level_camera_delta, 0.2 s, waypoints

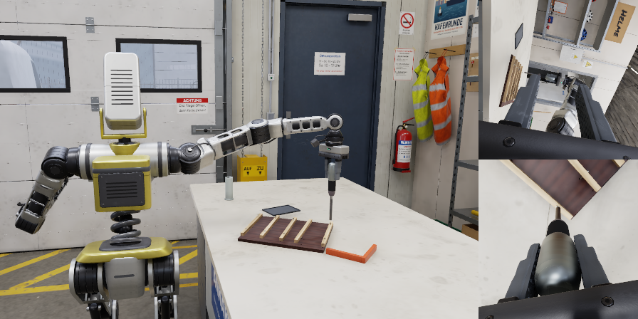R 360 321 1445, 0 100 0, -56 0 83, 35. L -538 330 1659, 98 0 19, 0 -100 0, 40. Base. Camera 1301, 0 17 98, 100 0 0

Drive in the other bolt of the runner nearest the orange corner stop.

R499503498500500500490 L500500500500500500500
